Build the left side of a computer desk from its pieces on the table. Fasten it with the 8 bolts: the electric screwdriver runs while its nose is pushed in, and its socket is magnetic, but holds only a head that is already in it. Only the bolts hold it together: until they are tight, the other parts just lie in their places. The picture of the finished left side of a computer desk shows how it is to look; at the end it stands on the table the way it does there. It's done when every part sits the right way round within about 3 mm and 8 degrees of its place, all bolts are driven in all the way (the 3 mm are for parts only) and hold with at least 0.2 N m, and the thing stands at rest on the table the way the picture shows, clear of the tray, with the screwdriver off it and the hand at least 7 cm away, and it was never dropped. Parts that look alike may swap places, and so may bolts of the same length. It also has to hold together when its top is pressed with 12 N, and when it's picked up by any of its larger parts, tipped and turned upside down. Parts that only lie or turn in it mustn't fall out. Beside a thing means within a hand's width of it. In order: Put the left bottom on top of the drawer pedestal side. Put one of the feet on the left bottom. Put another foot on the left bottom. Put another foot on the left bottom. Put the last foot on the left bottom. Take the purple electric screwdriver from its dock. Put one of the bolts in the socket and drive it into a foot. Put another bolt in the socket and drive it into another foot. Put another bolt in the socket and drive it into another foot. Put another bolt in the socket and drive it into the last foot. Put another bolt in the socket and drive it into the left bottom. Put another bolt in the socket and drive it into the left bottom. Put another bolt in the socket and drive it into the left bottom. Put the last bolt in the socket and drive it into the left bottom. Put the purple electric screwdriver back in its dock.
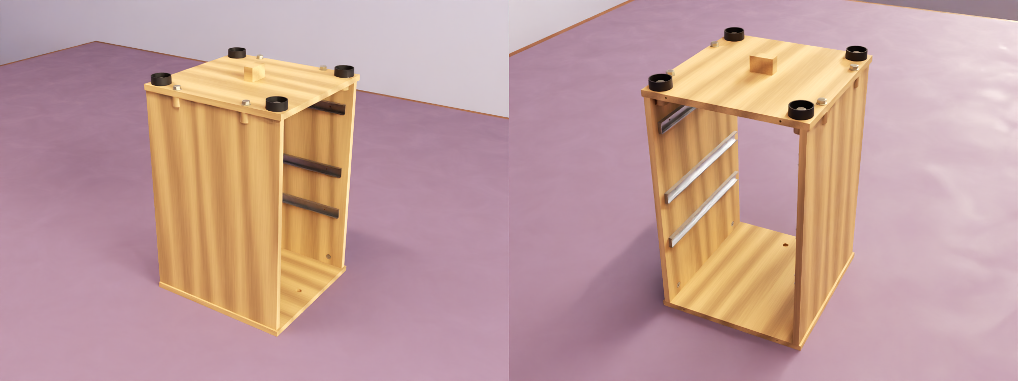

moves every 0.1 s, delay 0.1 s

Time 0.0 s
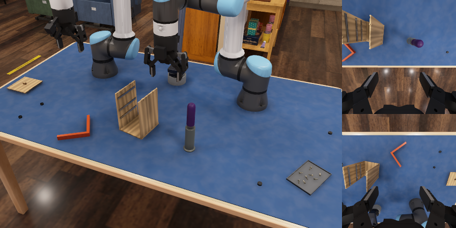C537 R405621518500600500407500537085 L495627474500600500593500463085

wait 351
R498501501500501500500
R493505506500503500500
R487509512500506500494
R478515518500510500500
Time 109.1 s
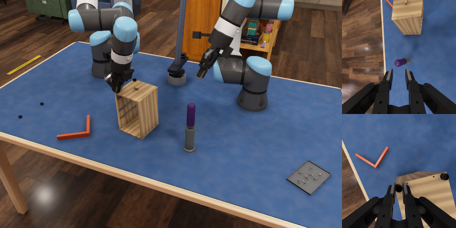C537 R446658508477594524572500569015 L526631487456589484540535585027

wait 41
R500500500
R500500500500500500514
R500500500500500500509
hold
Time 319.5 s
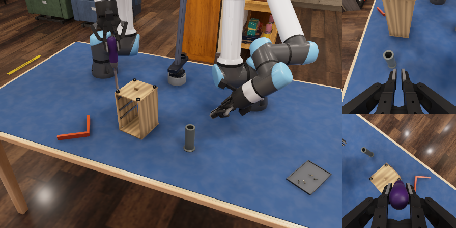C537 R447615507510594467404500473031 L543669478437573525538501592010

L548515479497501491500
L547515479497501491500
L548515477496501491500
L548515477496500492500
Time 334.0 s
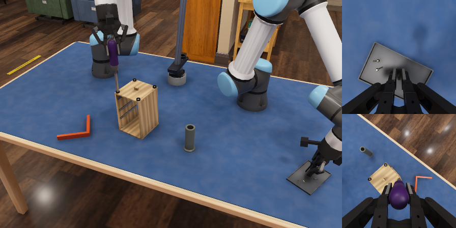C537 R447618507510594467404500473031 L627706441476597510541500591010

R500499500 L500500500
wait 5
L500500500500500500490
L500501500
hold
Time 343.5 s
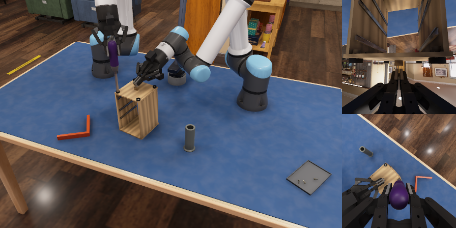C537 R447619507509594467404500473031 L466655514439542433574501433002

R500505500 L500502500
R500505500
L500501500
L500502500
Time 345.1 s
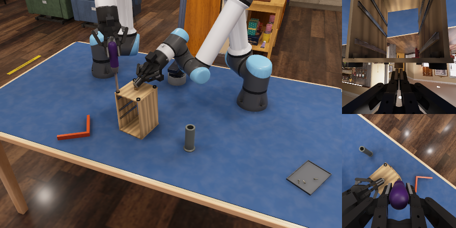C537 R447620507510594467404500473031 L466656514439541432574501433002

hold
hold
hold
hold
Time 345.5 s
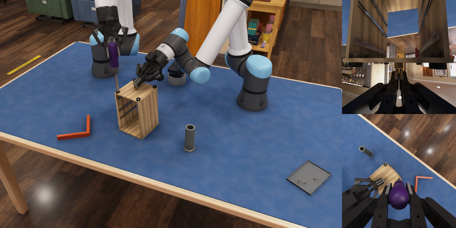C537 R447620507510594467404500473031 L466656514439541432574501433002

L500505500
R500506500
hold
L500504500
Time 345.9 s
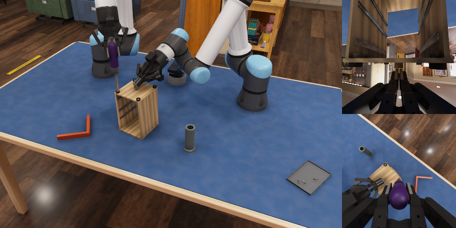C537 R447620507510594467404500473031 L466656514439541432574501433002

hold
hold
hold
hold
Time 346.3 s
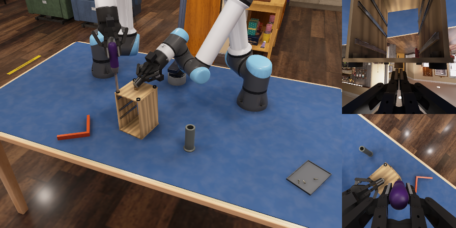C537 R447620507510594467404500473031 L466656514439541432574501433002

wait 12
R500501499
R500495499
R500488499
R500479500
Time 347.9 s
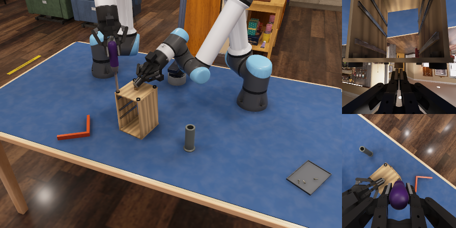C537 R447619507510594467404500473031 L466656514439541432574501433002

R502467501 L500503500
R505461501500499500500 L499501500
R514471502500497500500 L500499500
R524485504500496500500 L500498500
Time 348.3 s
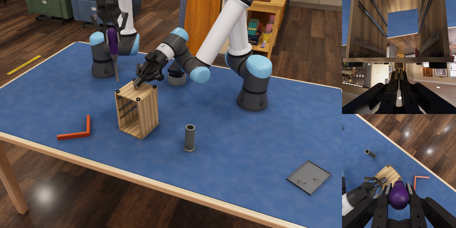C537 R450604508510594467404500471031 L466656514439542433574500433002

R528495505500496500500
R528499505500496499500
R522500504500497499500
R514500503500497500500
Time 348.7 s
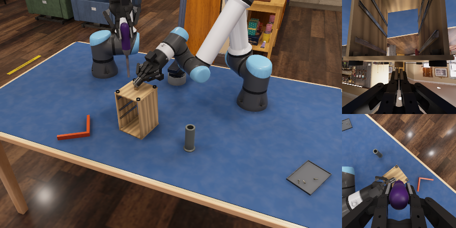C537 R461603509512594468406500466031 L466655514439543433574500433002

R508499502
R504500501
hold
R501500500
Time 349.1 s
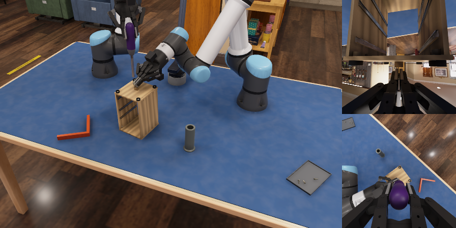C537 R464604510512594468407500464031 L466655514439542433574501433002

hold
R500499500
hold
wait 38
R500500501500501500500
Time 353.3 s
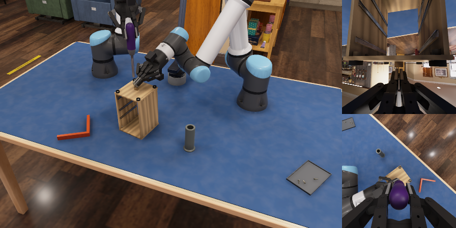C537 R464604510512594468407500464031 L466655514439542433574501433002

R500501501500503500500
R499503500500506500500
R499507500500510500500
R500508501500511500500
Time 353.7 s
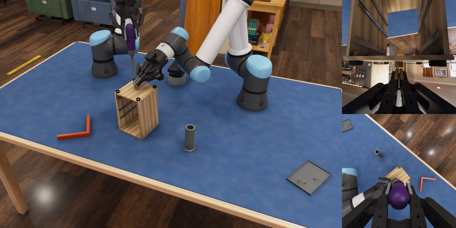C537 R464606510509594467404500473031 L466655514439542433574501433002

R500507501499510500500
R500505501500508500500
R500502500500505500500 L500499500
R499501500500502500500
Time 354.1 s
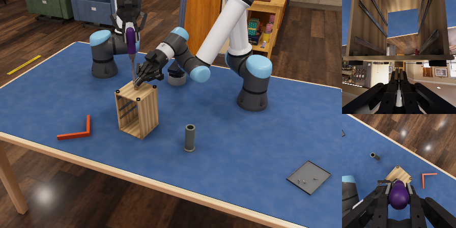C537 R464608510505594466401500485031 L466655514439542433574501433002

R500501500500501500500
R500500500500501500500
hold
hold
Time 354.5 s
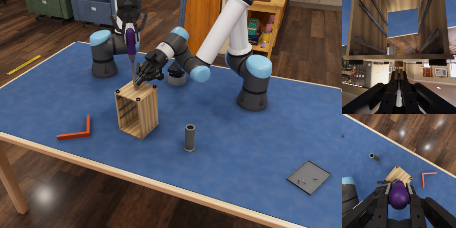C537 R464608510505594466401500486031 L466655514439542433574501433002

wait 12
R500500500
R500502500
R500503500
hold
hold
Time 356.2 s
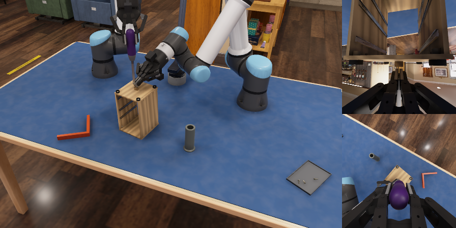C537 R464610510505594466401500486031 L466655514439543433574501433002

R500499500
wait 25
L500500500500500500514
L500501500500500500504
hold
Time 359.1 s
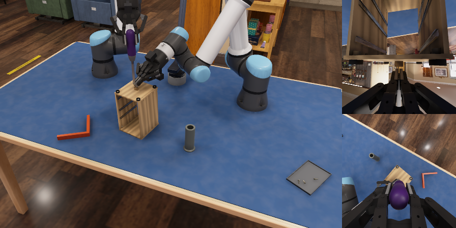C537 R464610510505594466401500486031 L466655514439542433574501433021

R502496500 L503497503
R506490500 L508493508
R518491501 L519489510500500498500
R533499502 L532486508501501495500
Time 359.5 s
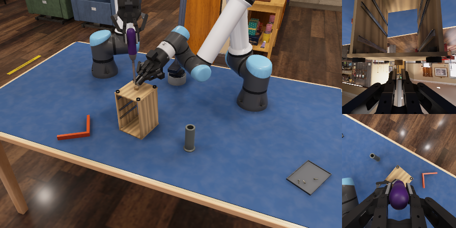C537 R465608510505594466401500486031 L467654516439542433574501433010

R536508502 L542488499503502492500
R528510501 L547495486504502489500
R518511501 L549500479504502488500
R510509501 L548503477504502487500
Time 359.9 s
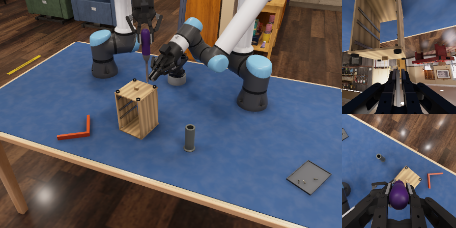C537 R478610511505594466401500487031 L484649515443550436572494431010

R505507500 L548506475505502487500
R502505500 L547509475505502487500
R501504500 L547511475505503487500
R500502500 L546511476505503487500
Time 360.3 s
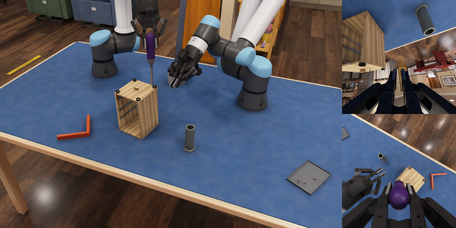C537 R481614511505594466401500486031 L508653503452566442567485427010

R500502501 L547512476505503488500
R500501501 L547513476505503488500
R500501500 L547514475505503487500
L546514475505504488500
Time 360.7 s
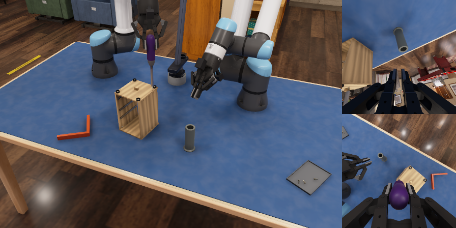C537 R481615511505594466401500486031 L526658493460576449560480423010

R500500500 L546514476506504488500
L546514477506504488500
L546515477505504488500
L546515477505504488500
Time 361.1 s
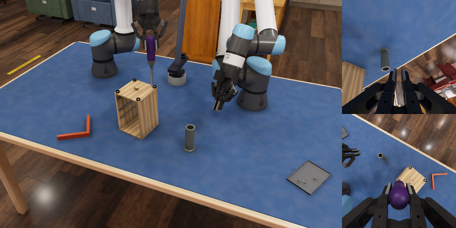C537 R481615511505594466401500486031 L549665481472587459550476417010

L546515476506504488500
L546516476506504489500
L545516476506505489500
L546517476506505488500
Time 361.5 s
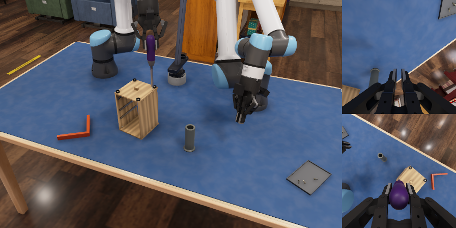C537 R481615511505594466401500486031 L569672471484593468540477411010

L546517475506505488500
L546517475507505489500
L546516475507505489500
L546516474506505489500
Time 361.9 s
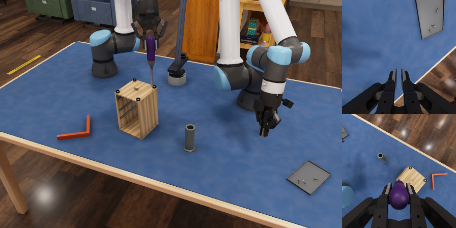C537 R481615511505594466401500486031 L589679460496598479529481406010

L545516475506505489500
L545516475507505489500
L545515475507505489500
L546516474507505489500
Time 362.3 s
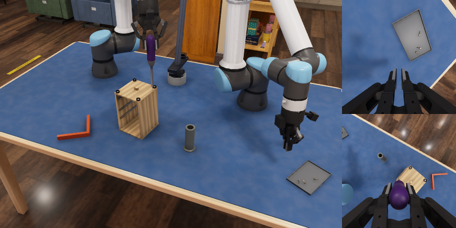C537 R481615511505594466401500486031 L607685451507599488520487403010

L544517475507505490500
L541519476507505491500
L533522480506504492500
L523525486503502494500
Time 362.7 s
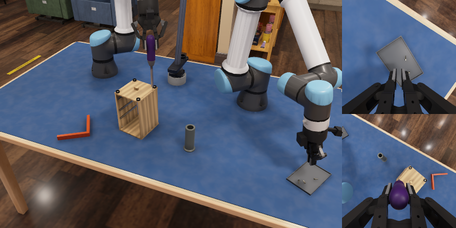C537 R481615511505594466401500486031 L628694439521598500510498401010

L513523491501501496500
L504517496
L500511498
L499507499
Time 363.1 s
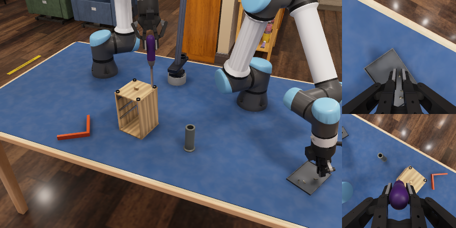C537 R481615511505594466401500486031 L633702437525597502509500400010

L499504499
L499502499
L500502500
hold
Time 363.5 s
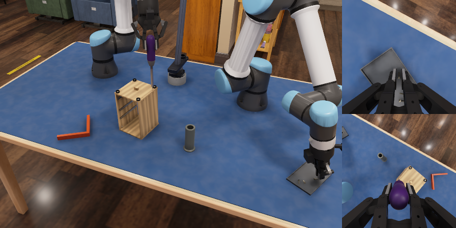C537 R481615511505594466401500486031 L633704436525597502509500400010

hold
hold
hold
hold
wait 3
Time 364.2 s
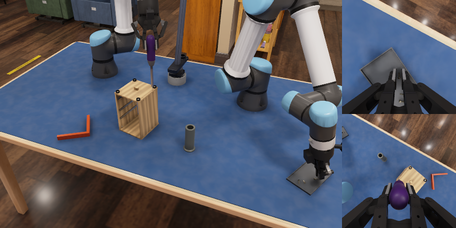C537 R481615511505594466401500486031 L633704436525597502509500400010

hold
hold
hold
hold
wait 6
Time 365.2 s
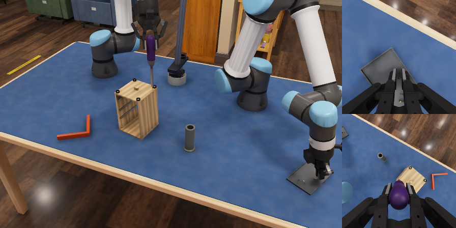C537 R481615511505594466401500486031 L633704436525597502509500400010

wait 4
R500500499
R500501499
R500502500
R500502500
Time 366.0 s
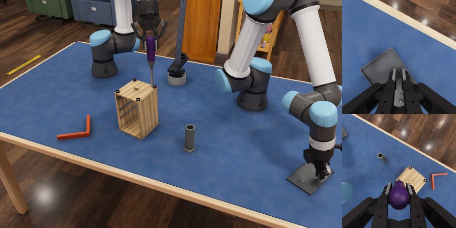C537 R481616511505594466401500486031 L633704436525597502509500400010

R500502500
R500502500
R500501501
hold
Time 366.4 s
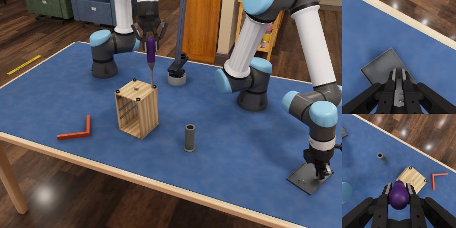C537 R481617511505594466401500486031 L633704436525597502509500400010

hold
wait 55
L499501500
hold
L500502500
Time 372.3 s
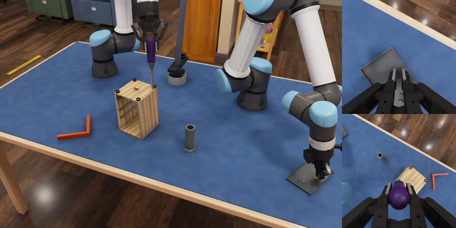C537 R481617511505594466401500486031 L633704436525597502509500400010

L500503499
L500503500
L500503500
L500503500
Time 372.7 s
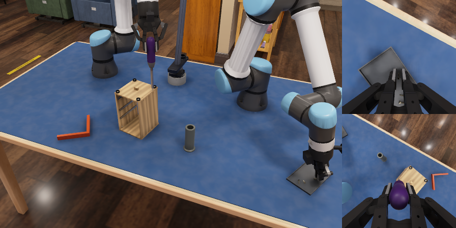C537 R481617511505594466401500486031 L633705436525597502509500400010

L500503500
L500502500
L500500500
hold
hold
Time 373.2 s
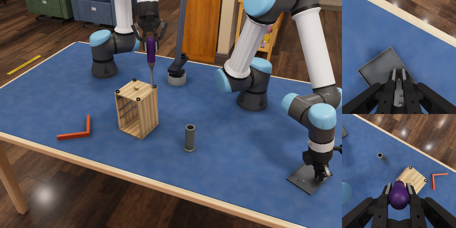C537 R481617511505594466401500486031 L633706436525597502509500400010

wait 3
L500500500500500500495
L500501500500500500495
L500501500500500500494
L500501500
hold
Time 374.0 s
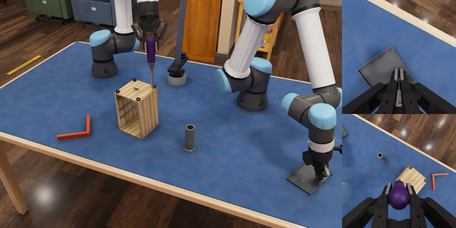C537 R481617511505594466401500486031 L633706436525597502509500400002

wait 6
L500498500
R500500500 L499491500501501500500
R500501500 L493482502502502500500
R500502500 L479476507505505502500
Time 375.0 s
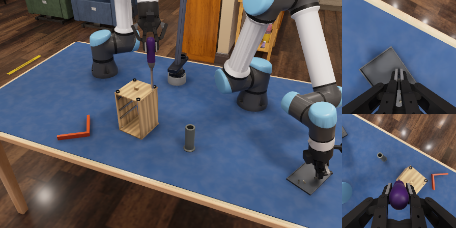C537 R481617511505594466401500486031 L633703436525597502508501400002

R500502500 L467476513508507503500
R500502500 L458480516511509504500
R500502500 L453483517513511505500
R500502500 L452485518513511506500
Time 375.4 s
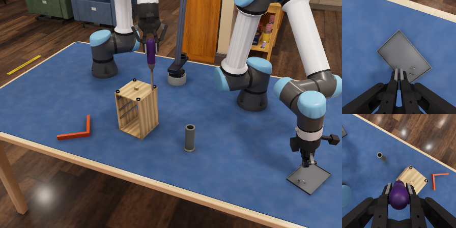C537 R481618511505594466401500486031 L615693443522597513493515401002

R500503500 L451485519512511507500
L450485518512511507500
R500503500 L451485518513510507500
L452485518513510508500
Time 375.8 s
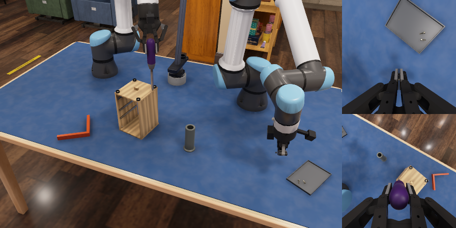C537 R481619511505594466401500486031 L596687450517595525477528407002

R500503500 L451484518512510509500
L451485518512510509500
L451485517512510509500
R500503500 L450485517512510510500
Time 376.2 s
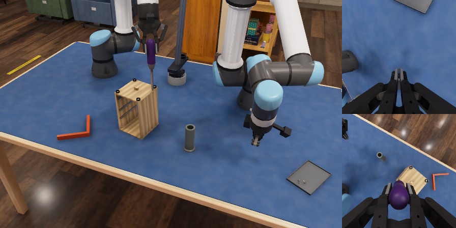C537 R481619511505594466401500486031 L572680459511591540457541419002

L450485518511510510500
L451484518511510510500
L451484518511509511500
L452485518511509511500
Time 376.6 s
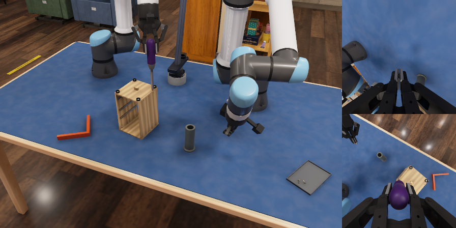C537 R481619511505594466401500486031 L551672467506585553440545434002

L452486518511509511500
L452485518511508512500
L451485518511508512500
L451486517510508512500
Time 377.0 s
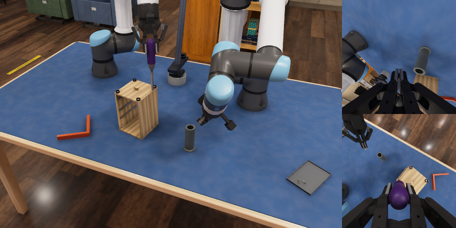C537 R481619511505594466401500486031 L530666475501577564424543450002

L450486517510507513500
L450486518510507513500
L450486518510507514500
L451486517510506514500
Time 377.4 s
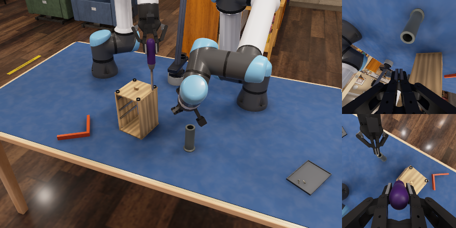C537 R481619511505594466401500486031 L508659483496567574412533465002

L452485517510506514500
L452485517510506514500
L452485517509505514500
L451485518509505514500
